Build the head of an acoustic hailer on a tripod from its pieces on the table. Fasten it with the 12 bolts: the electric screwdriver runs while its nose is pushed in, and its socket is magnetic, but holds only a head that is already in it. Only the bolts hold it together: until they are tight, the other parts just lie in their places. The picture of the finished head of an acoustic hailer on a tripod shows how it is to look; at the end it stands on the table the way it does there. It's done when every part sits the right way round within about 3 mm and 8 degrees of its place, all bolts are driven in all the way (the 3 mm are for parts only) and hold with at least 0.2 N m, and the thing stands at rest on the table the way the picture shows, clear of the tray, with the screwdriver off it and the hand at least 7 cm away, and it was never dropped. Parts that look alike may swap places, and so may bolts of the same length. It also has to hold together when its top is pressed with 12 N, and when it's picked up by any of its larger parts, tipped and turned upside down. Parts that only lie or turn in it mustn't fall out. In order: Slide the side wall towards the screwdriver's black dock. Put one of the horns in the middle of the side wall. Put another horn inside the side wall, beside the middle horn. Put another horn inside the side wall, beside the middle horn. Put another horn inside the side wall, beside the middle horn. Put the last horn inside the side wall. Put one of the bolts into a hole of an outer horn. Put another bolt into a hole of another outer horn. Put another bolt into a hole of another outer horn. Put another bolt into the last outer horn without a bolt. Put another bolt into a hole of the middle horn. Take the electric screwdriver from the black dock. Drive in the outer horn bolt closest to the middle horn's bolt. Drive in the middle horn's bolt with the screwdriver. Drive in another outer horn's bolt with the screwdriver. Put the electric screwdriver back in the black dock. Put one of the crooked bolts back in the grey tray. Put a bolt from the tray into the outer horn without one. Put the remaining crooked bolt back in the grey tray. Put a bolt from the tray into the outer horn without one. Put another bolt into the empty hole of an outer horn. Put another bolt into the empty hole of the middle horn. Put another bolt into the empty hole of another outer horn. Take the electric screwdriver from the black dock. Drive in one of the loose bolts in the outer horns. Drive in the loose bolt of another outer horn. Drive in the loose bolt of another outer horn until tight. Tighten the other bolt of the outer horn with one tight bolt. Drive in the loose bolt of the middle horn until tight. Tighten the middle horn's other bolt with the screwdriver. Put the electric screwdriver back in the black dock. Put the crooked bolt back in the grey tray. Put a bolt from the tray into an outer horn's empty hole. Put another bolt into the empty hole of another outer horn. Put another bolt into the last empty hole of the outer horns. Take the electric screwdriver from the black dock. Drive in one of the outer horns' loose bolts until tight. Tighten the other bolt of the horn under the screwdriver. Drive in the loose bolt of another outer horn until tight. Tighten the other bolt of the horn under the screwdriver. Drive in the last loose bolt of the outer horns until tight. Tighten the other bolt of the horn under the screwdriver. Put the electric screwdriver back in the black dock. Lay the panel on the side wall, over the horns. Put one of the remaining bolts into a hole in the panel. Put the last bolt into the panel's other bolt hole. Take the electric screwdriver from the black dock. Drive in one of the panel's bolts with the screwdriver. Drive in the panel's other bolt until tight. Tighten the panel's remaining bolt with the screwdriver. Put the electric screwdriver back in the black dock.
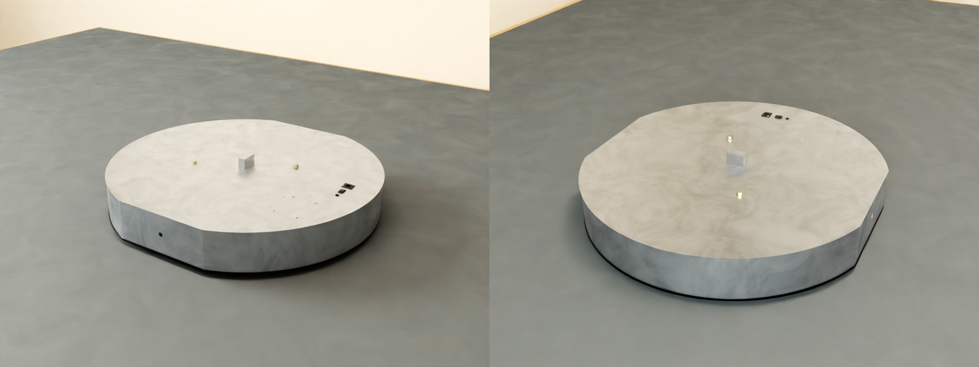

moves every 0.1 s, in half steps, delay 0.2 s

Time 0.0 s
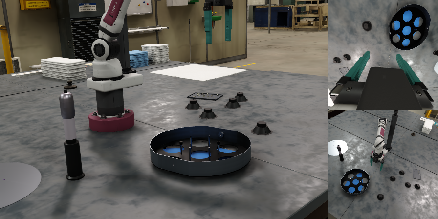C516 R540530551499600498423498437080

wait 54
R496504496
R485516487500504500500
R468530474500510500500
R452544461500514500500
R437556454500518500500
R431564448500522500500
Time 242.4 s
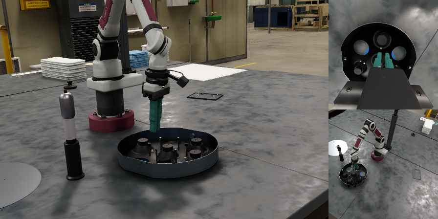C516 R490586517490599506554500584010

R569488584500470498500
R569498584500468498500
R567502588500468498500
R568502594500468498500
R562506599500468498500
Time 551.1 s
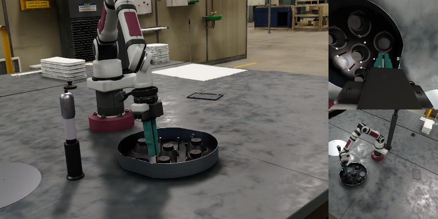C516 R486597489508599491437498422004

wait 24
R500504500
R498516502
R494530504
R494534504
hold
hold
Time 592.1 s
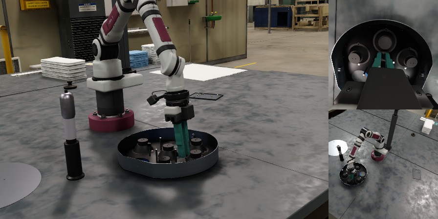C516 R508603499509599491437498422011

hold
hold
R500500500
hold
hold
R500500500500500500497
hold
R500500500500500500497
R500500500500500500504
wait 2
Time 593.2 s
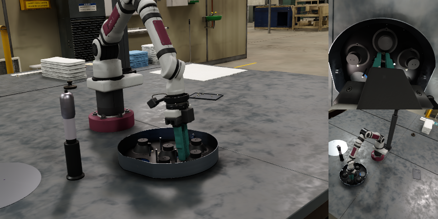C516 R507605499509599491437498422011

R500500500500500500504
hold
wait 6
R500498500
R502490500
R502488500
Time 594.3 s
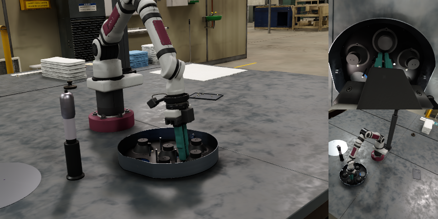C516 R507605499509599491437498422006

hold
R500498500
hold
hold
hold
hold
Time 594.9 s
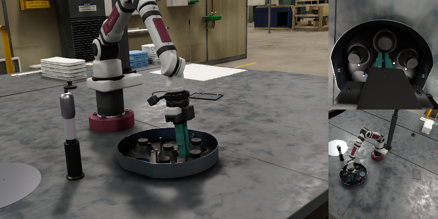C516 R508603499509599491437498422006

hold
R500494500
R500474500
R500454504
R503440512504502498500
R510440531508502496500
R520450563512504491500
R529468590517506489500
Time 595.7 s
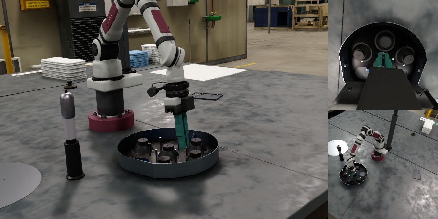C516 R508593501510599492437500423006

R532486606521508489500
R531498610523510491500
R531502612526510492500
R531504612526508496500
R529506612526508498500
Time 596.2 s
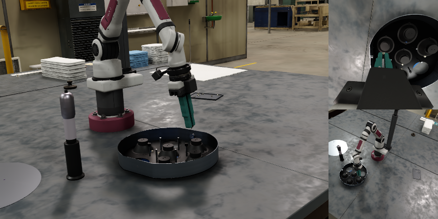C516 R515588525518598505432516428006

R527508615528510500500
R525508615530510502500
R523506615530510504500
R521504613528510506500
R523504613529508508500
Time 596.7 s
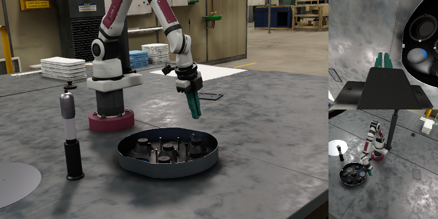C516 R522589553518595525426530439006

R523506613529508510500
R521506613529508510500
R521504613529508512500
R521502611527508514500
R519504613527508516500
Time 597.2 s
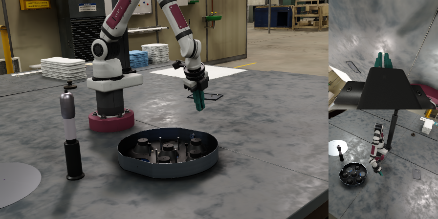C516 R528590581513589545419535453006

R517506615527508516500
R515506613525506517500
R515504613525506519500
R515502613525506519500
R515500611523504519500
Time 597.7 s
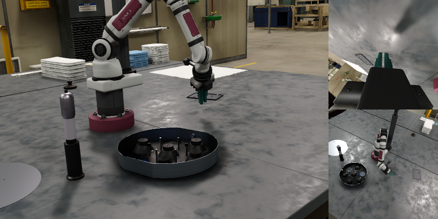C516 R533591610503579562412531465006

R513498611521504519500
R513496611521504521500
R513496613521506521500
R513498613521504521500
R515500611521504519500
